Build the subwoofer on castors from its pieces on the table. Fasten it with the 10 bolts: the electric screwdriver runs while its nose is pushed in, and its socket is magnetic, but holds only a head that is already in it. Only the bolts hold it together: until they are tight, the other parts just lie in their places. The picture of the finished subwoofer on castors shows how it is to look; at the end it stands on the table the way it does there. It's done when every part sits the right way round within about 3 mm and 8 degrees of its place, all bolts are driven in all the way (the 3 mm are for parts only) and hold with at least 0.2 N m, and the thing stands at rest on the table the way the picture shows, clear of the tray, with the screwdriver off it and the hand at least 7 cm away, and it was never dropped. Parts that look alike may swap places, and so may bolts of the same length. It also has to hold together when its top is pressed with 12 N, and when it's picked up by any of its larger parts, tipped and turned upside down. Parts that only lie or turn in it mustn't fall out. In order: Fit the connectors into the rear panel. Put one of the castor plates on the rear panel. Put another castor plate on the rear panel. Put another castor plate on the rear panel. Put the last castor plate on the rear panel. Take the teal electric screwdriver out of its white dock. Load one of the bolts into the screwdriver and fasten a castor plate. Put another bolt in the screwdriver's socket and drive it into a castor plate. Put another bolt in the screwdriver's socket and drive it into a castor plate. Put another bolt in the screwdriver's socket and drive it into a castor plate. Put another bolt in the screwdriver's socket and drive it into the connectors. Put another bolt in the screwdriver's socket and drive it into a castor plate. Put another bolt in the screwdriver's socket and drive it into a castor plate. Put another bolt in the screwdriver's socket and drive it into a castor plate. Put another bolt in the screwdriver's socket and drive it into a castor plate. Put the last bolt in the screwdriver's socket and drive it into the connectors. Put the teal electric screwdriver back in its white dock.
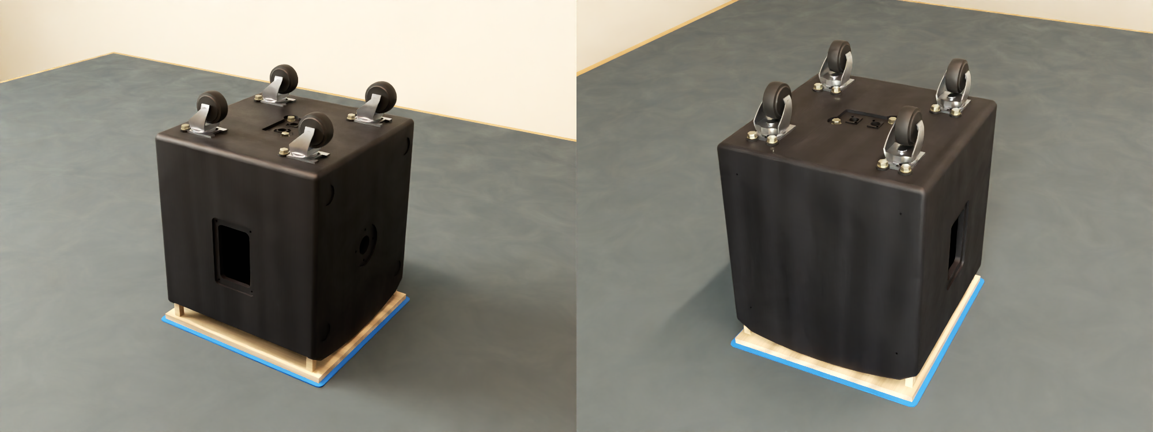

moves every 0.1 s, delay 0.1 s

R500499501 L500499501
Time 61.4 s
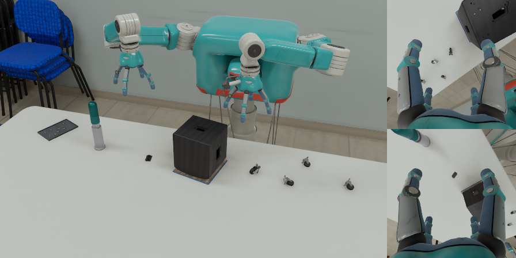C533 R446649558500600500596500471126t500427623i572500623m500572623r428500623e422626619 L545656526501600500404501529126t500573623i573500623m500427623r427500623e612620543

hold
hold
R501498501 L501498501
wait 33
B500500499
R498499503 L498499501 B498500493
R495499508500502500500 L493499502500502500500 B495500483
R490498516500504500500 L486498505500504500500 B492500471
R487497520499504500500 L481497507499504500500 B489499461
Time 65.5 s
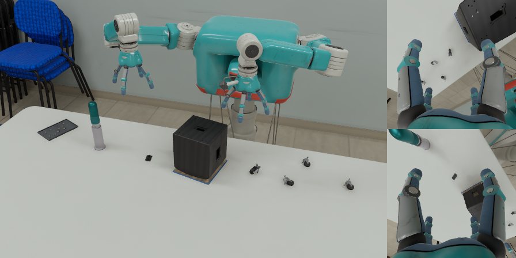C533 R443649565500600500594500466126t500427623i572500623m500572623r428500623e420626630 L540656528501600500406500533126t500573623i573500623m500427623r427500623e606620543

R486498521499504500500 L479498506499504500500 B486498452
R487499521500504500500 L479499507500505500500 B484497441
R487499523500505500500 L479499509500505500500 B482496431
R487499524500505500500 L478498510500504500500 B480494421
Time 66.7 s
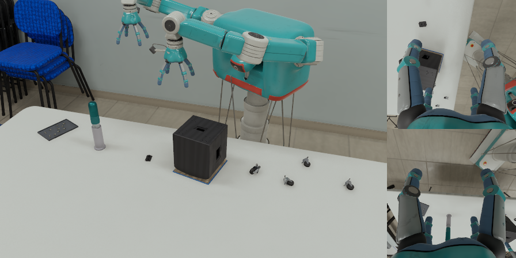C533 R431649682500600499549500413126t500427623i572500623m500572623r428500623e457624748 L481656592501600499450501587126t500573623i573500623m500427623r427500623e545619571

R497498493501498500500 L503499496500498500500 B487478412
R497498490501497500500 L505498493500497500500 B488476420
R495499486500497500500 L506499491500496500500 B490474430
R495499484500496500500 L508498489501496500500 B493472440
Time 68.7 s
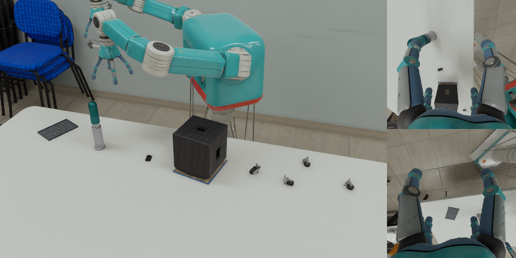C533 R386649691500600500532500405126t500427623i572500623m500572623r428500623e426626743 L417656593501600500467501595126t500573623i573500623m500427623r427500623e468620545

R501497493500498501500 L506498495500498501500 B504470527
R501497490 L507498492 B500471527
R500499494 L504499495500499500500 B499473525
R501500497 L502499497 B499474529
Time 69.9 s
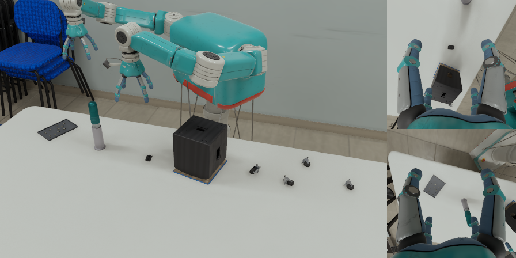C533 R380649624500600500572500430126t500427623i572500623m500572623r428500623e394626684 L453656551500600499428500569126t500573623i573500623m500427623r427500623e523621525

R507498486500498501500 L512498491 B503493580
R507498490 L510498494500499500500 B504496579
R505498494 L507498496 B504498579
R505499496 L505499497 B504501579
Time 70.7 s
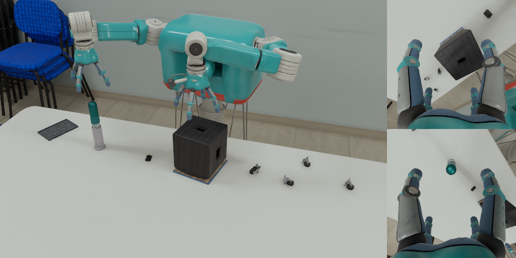C533 R410649559500600500596500472126t500427623i572500623m500572623r428500623e390626618 L509656528500600500404500527126t500573623i573500623m500427623r427500623e580621539

R497498509500503500500 L495498500500503500500 B503515552
R495498510500503500500 L492499499500503499500 B503517542
R493498512500504500500 L489499499500504499500 B502519537
R493499511500504500500 L490498499500504500500 B500521529
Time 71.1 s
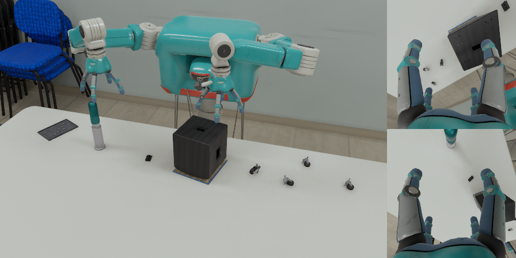C533 R423649544500600500599500484126t500427623i572500623m500572623r428500623e391626601 L524656526501600500401501515126t500573623i573500623m500427623r427500623e591621548

R492499512500503500500 L491498500500503500500 B500522524
R494497512499502500500 L492496502500502500500 B500523522
R496498508500502500500 L493498500500502500500 B500524511
R491499510500503500500 L490499500500503500500
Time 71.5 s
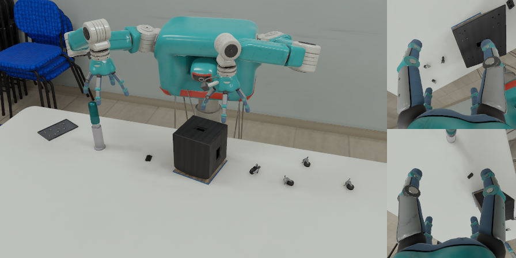C533 R424649543500600500599500484126t500427623i572500623m500572623r428500623e390626599 L526656526501600501401501515126t500573623i573500623m500427623r427500623e591621550

R491499510500503500500 L490498501499503500500
R495498507 L494498501
R498498504500501500500 L497499500500501500500
R498498503 L498499501
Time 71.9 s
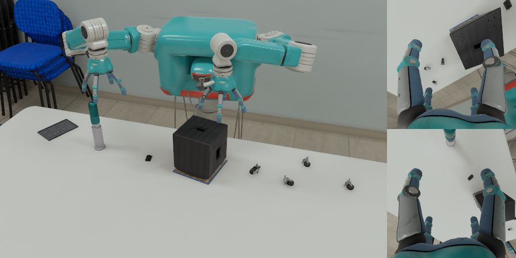C533 R422649546500600500598500482126t500427623i572500623m500572623r428500623e387626602 L523656526501600500401501517126t500573623i573500623m500427623r427500623e588621551

R498499503 L498499502
R499499503 L498498501
L499499500500501500500
R499499501500501500500 L499499500
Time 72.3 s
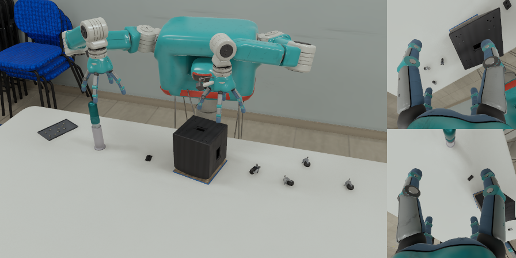C533 R422649547500600500598500482126t500427623i572500623m500572623r428500623e387626602 L523656526501600500401501517126t500573623i573500623m500427623r427500623e588621551

R500499501500500500500 L500499501 B500500500
R501498501
L502497502
R498498502 L498498500
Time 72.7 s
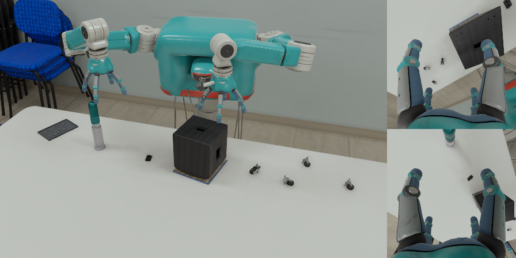C533 R423649547500600500599500483126t500427623i572500623m500572623r428500623e387626602 L524656527501600500401501517126t500573623i573500623m500427623r427500623e588621552

R497500502500501500500 L497499499
L498499502
L501498503
R501498500
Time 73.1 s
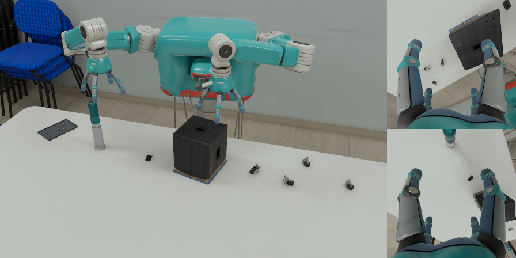C533 R421649547500600500598500482126t500427623i572500623m500572623r428500623e386626603 L522656526501600500402501518126t500573623i573500623m500427623r427500623e587621551

R501499498500499500500 L502499500
hold
hold
R501498501 L501498502
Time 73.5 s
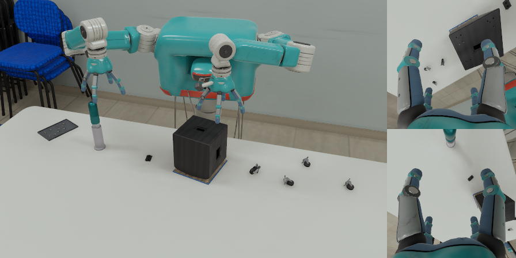C533 R421649547500600500598500482126t500427623i572500623m500572623r428500623e387626602 L523656526501600500402501518126t500573623i573500623m500427623r427500623e587621551

hold
hold
hold
hold
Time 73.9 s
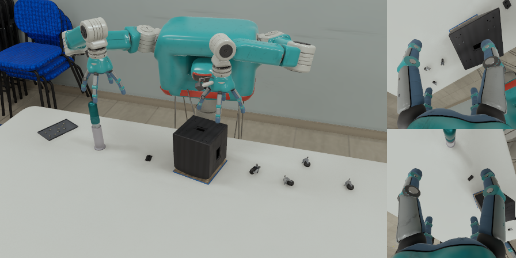C533 R421649547500600500598500482126t500427623i572500623m500572623r428500623e387626602 L523656526501600500402501518126t500573623i573500623m500427623r427500623e588621551

hold
hold
hold
hold
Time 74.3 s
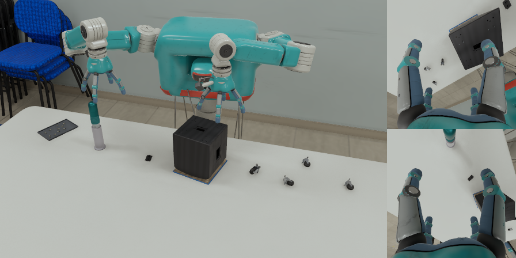C533 R421649547500600500598500482126t500427623i572500623m500572623r428500623e387626602 L523656526501600500402501518126t500573623i573500623m500427623r427500623e588621551

hold
hold
hold
hold
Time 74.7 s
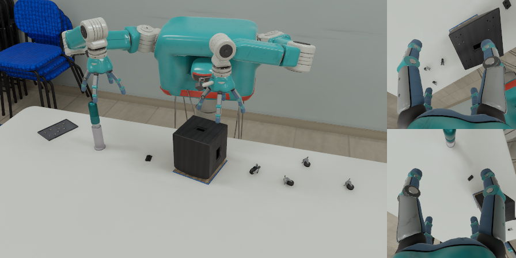C533 R421649547500600500598500482126t500427623i572500623m500572623r428500623e387626602 L523656526501600500402501518126t500573623i573500623m500427623r427500623e588621551

hold
hold
hold
hold
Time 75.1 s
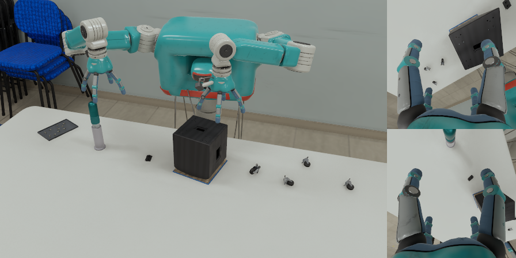C533 R421649547500600500598500482126t500427623i572500623m500572623r428500623e387626602 L523656526501600500402501518126t500573623i573500623m500427623r427500623e588621551

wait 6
Li501500500r499500500
Li507500497r493500497
Li513500493r487500493
Li519500488r481500488
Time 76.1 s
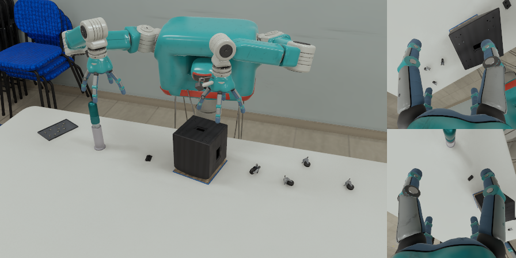C533 R421649547500600500598500482126t500427623i572500623m500572623r428500623e387626602 L523656526501600500402501518126t500573623i577500622m500427623r423500622e588621551

hold
Li511500492r489500492
Li506500495r494500495
hold
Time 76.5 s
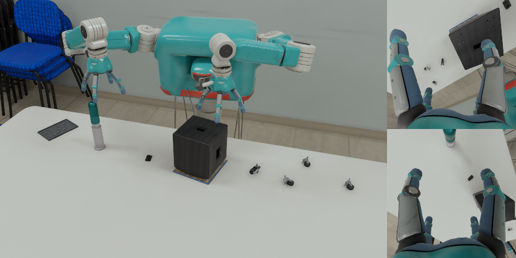C533 R421649547500600500598500482126t500427623i572500623m500572623r428500623e387626602 L523656526501600500402501518126t500573623i594500610m500427623r406500610e588621551

hold
Li502500498r498500498
hold
hold
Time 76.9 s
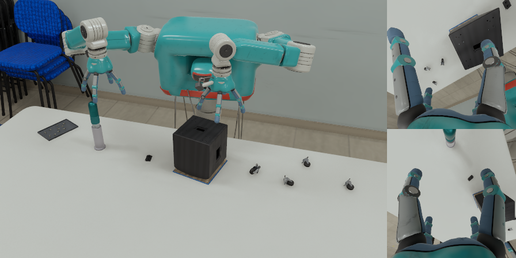C533 R421649547500600500598500482126t500427623i572500623m500572623r428500623e387626602 L523656526501600500402501518126t500573623i594500610m500427623r406500610e588621551

hold
Ri504500498r496500498
Ri511500494r489500494
Ri517500490r483500490
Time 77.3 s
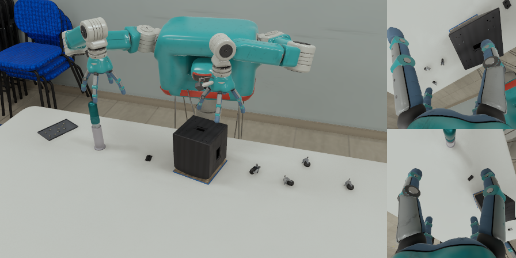C533 R421649547500600500598500482126t500427623i574500622m500572623r426500622e387626602 L523656526501600500402501518126t500573623i595500610m500427623r405500610e588621551

Ri515500491r485500491
Ri515500490r485500490
hold
hold
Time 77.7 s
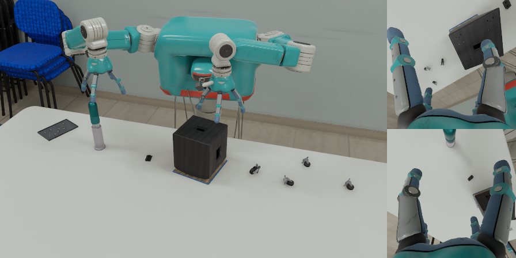C533 R421649547500600500598500482126t500427623i593500611m500572623r407500611e387626602 L523656526501600500402501518126t500573623i595500610m500427623r405500610e588621551

hold
hold
hold
hold
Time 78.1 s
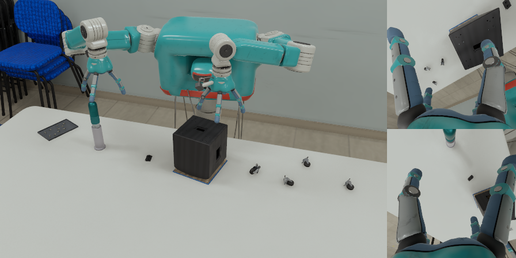C533 R421649547500600500598500482126t500427623i597500608m500572623r403500608e387626602 L523656526501600500402501518126t500573623i595500610m500427623r405500610e588621551

hold
hold
Rt500501500m500499500 Lt500499500i502500498m500501500r498500498
R502502502t500509500m500491500 L504498502500501500500t500491500m500509500
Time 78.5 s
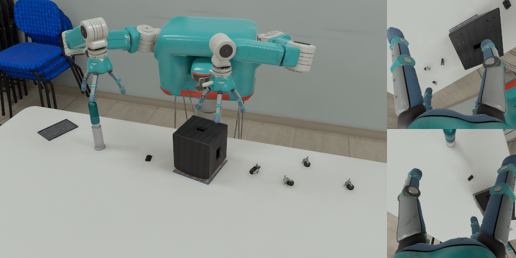C533 R421649547500600500598500482126t500427623i597500608m500572623r403500608e387626602 L523656526501600500402501518126t500573623i595500610m500427623r405500610e588621551

R504508502t500512500m500488500e498497504 L511499503500503500500t500488500m500512500e512493503
R509518503t500511500m500489500e496495506 L522499505500506500500t500489500i502500498m500511500r498500498
R514528504t500508499m500490499e496497506 L532499507500510500500t500492500m500511500
R518537505500499500500t500506500m500489500e497500504 L536506507500513500500t500494500m500511500
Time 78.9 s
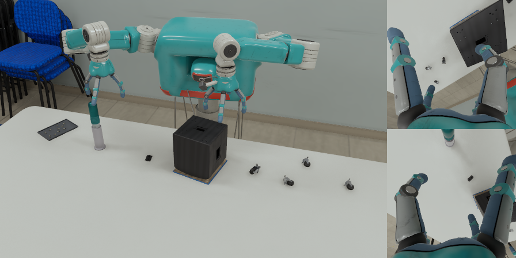C533 R424655547500600500598500482106t500440623i597500608m500560624r403500608e386625604 L529656527501600500403501524107t500560624i594500610m500440623r406500610e597619553

R518541505t500505500m500489500 L535516505500515500500t500495500m500511500
R519540504t500506500m500488500 L528525504500515500500t500495500m500511500
R519541505500499500500t500507500m500489497 L521534505500515500500t500494500m500511500
R519542505t500508500m500488494 L516540504500515500500t500492500m500511500
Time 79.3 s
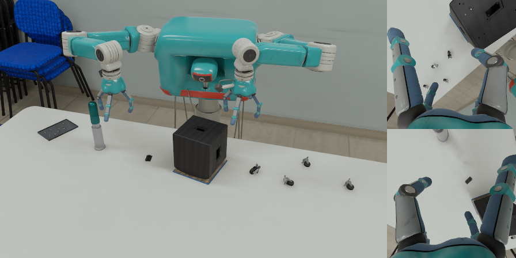C533 R432673549500600500599500483085t500448623i597500608m500546623r403500608e386631603 L543665530501600500411501545086t500553624i594500611m500453624r406500611e610626555

R519542506500499499500t500508500m500488490 L515543503500515500500t500492500m500512500
R520542506t500508498 L515544502500515500500t500492500m500512500e516520504
R522541506499499500500t500508496 L514544503500515500500t500493500m500513500
R522542507t500509493m500497497 L514545504500515500500t500489500m500513500
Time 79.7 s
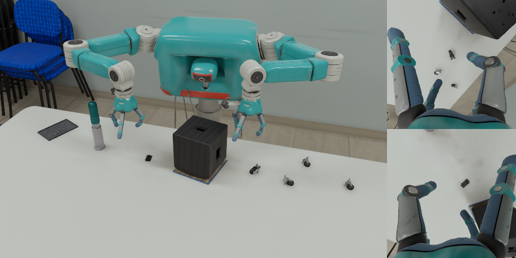C533 R441692551500600500599500485061t500458622i597500608m500532614r403500608e388640599 L549684530501600500423501564063t500543624i594500611m500467624r406500611e617635557

R520542507500499500500t500510490 L514545504500515500500t500488499m500506499e513527506
R518541507t500510495i499500501m500494497r501500501e509527493 L514543504500514500500t500487499m500506499
R517538506t500512498i497500502m500483491r503500502 L513540503500513501500t500487500
R514532506500499500500t500517494i495500504m500474484r505500504 L511533502500511500500t500496498i502500498m500509497r498500498
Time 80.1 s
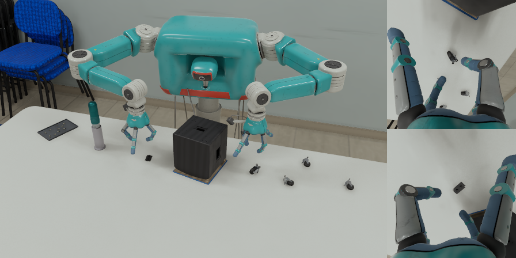C533 R449712554500600500599500486044t500471614i596500609m500528610r404500609e392652596 L555705532501600500439501579039t500529623i594500611m500476623r406500610e622646560

R510518503t500516490i495500504m500478485r505500504 L508519501500507500500t500486493i499500500m500524488r501500500
R505509503t500491500i503500498m500514507r497500498 L504509502500504500500t500477486i497500502m500535476r503500502
R502503502t500485503 L502503501t500478487i496500504m500530478r504500504
Lt500489495i496500503m500512493r504500503
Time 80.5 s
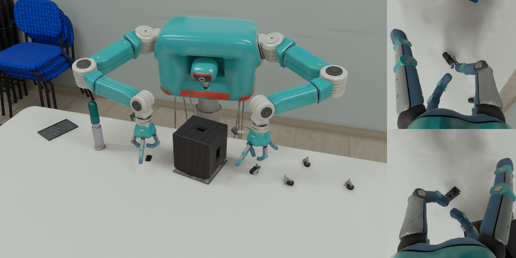C533 R453719555500600500599500487023t500478610i594500611m500515605r406500611e394655595 L558713532500600500447500585000t500510615i590500614m500501610r410500614e624649561

Lt500511508i504500496m500477513r496500497
Li506500495r494500495
Li508500494
Lr497500497
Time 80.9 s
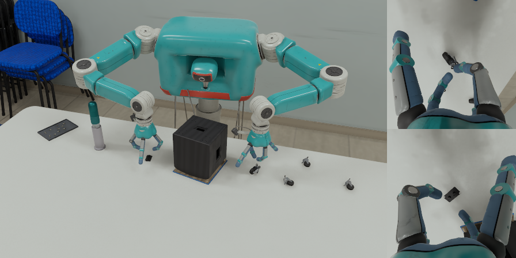C533 R453720555500600500599500487047t500469611i596500609m500529611r404500609e394655595 L558713532501600500447500585021t500519622i592500612m500485621r408500612e624649561

Lr497500497
Lr494500495
Lt500501500i501500499m500499500
Li502500498
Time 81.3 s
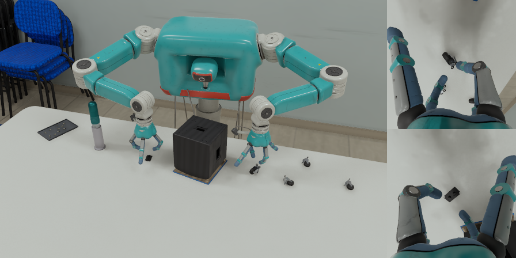C533 R453720555500600500599500487047t500469611i596500609m500530611r404500609e394655595 L558713532501600500447500585029t500521623i595500610m500479623r407500611e624649561

Lr498500498
L500498501
hold
hold
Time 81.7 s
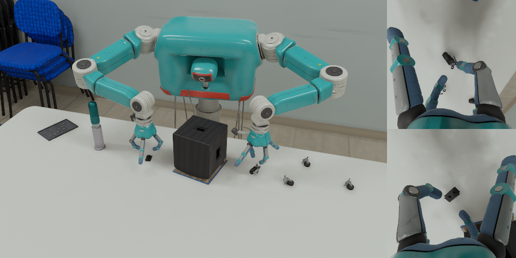C533 R453720555500600500599500487047t500469611i596500609m500530611r404500609e394655595 L558713532501600500447500585030t500522623i595500610m500479623r405500610e624649561

Lr498500498
hold
hold
hold
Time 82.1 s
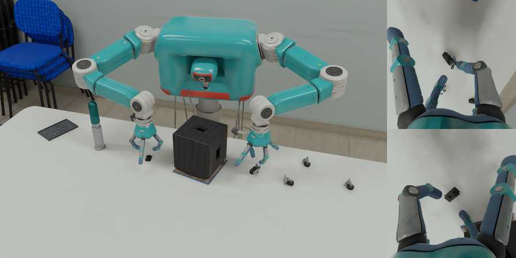C533 R453720555500600500599500487047t500469611i596500609m500530611r404500609e394655595 L558713532501600500447500585030t500522623i595500610m500479623r405500610e624649561

hold
hold
hold
hold
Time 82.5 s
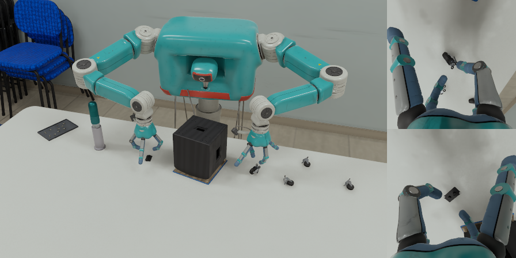C533 R453720555500600500599500487047t500469611i596500609m500530611r404500609e394655595 L558713532501600500447500585030t500522623i595500610m500479623r405500610e624649561

hold
hold
hold
hold
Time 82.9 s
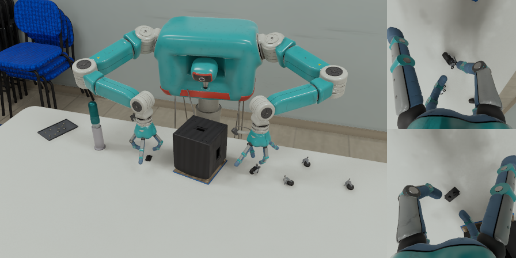C533 R453720555500600500599500487047t500469611i596500609m500530611r404500609e394655595 L558713532501600500447500585030t500522623i595500610m500479623r405500610e624649561

hold
hold
hold
hold
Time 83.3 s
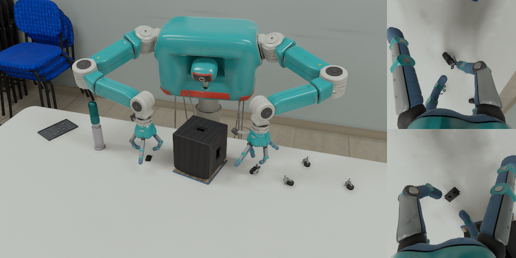C533 R453720555500600500599500487047t500469611i596500609m500530611r404500609e394655595 L558713532501600500447500585030t500522623i595500610m500479623r405500610e624649561

hold
hold
hold
hold
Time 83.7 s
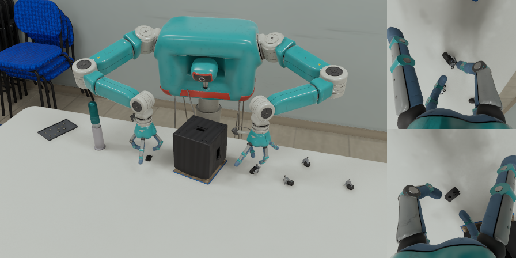C533 R453720555500600500599500487047t500469611i596500609m500530611r404500609e394655595 L558713532501600500447500585030t500522623i595500610m500479623r405500610e624649561

hold
hold
hold
hold
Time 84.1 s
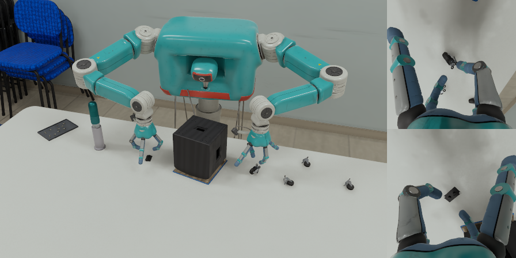C533 R453720555500600500599500487047t500469611i596500609m500530611r404500609e394655595 L558713532501600500447500585030t500522623i595500610m500479623r405500610e624649561

hold
hold
R500499501 L500499501
Le499495500
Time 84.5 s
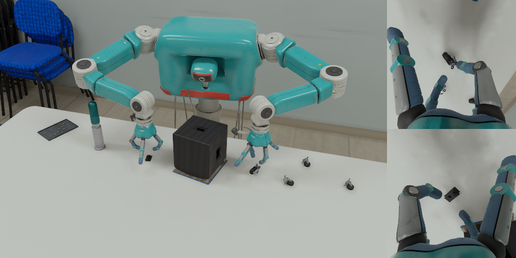C533 R453720555500600500599500487047t500469611i596500609m500530611r404500609e394655595 L558713532501600500447500585030t500522623i595500610m500479623r405500610e624649561

hold
Re503493501 Le498492501
R500500501e503491502 Le498491502
Re504489502 Le497489502
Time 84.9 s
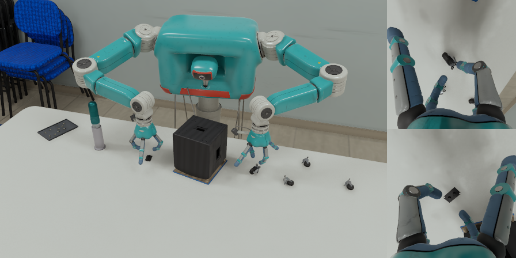C533 R453720555500600500599500487047t500469611i596500609m500530611r404500609e394652595 L558713532501600500447500585030t500522623i595500610m500479623r405500610e623645561

Re504491502 Le497491502
R500499501 Le497491501
Re503492502
L500498501
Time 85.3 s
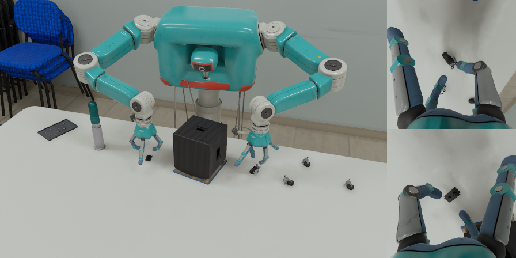C533 R453720555500600500599500487047t500469611i596500609m500530611r404500609e396649596 L558713532501600500447500585030t500522623i595500610m500479623r405500610e621641562

R500497500e502494501 Le499495501
L500498501
L500496500
hold
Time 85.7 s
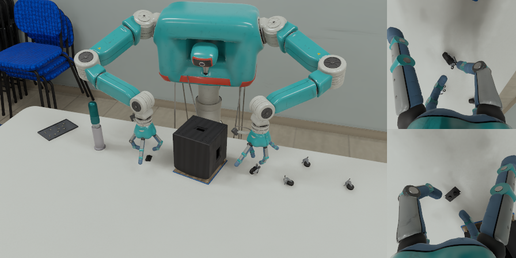C533 R453720555500600500599500487047t500469611i596500609m500530611r404500609e397647596 L558713532501600500447500585030t500522623i595500610m500479623r405500610e621640562

hold
hold
hold
hold
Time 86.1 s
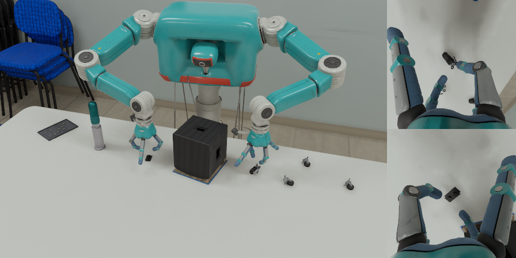C533 R453720555500600500599500487047t500469611i596500609m500530611r404500609e397647596 L558713532501600500447500585030t500522623i595500610m500479623r405500610e621640562

hold
hold
hold
hold
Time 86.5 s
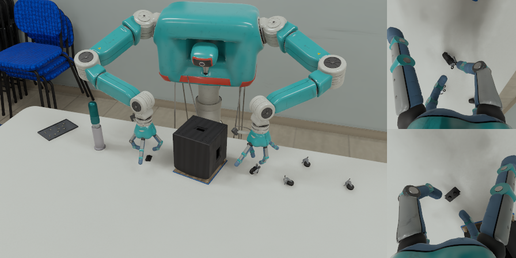C533 R453720555500600500599500487047t500469611i596500609m500530611r404500609e397647596 L558713532501600500447500585030t500522623i595500610m500479623r405500610e621640562

hold
hold
hold
hold
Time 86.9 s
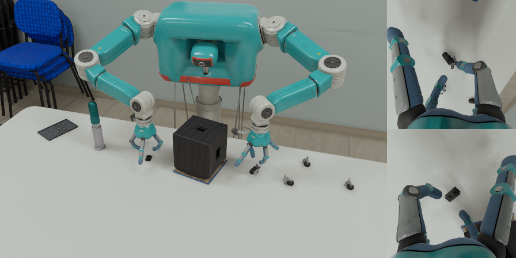C533 R453720555500600500599500487047t500469611i596500609m500530611r404500609e397647596 L558713532501600500447500585030t500522623i595500610m500479623r405500610e621640562

hold
hold
hold
hold
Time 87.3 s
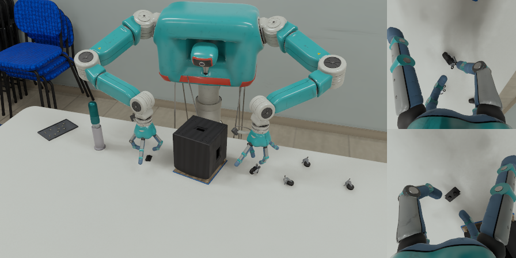C533 R453720555500600500599500487047t500469611i596500609m500530611r404500609e397647596 L558713532501600500447500585030t500522623i595500610m500479623r405500610e621640562

hold
hold
hold
hold
